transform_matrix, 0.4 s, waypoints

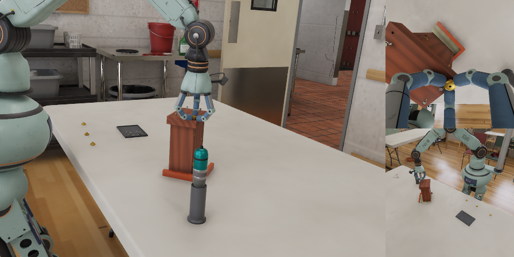R 461 -339 193, 4 7 -100, -58 -81 -8, 14, tips 0 -15 132, 14 7 132, -13 7 132. Base. Camera -101 -1245 494, 50 81 -29, 86 -51 6
matrix: 0.812 -0.582 0.040 0.461 -0.584 -0.809 0.073 -0.339 -0.010 -0.083 -0.997 0.193; gripper: 0.014; thumb: 0.000 -0.015 0.132; index: 0.014 0.007 0.132; middle: -0.013 0.007 0.132
base: 0.000 0.000 0.000

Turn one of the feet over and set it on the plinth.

matrix: 0.812 -0.582 0.040 0.461 -0.584 -0.809 0.074 -0.339 -0.011 -0.083 -0.996 0.193; gripper: 0.000; thumb: 0.000 -0.011 0.130; index: 0.009 0.004 0.129; middle: -0.009 0.005 0.129
